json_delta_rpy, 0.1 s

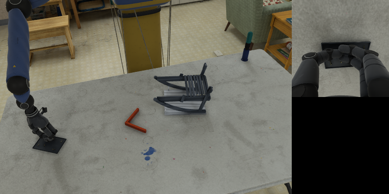R 779 -699 14, 6 8 -99, 52 85 10, 0, tips 0 -6 157, 15 4 159, -15 6 160. Base. Camera 1745 -294 1038, -74 11 -66, 21 98 -7

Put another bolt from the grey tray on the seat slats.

{"arm": {"thumb": {"thumb_x": 0.0, "thumb_y": -1.0, "thumb_z": 0.0}}}
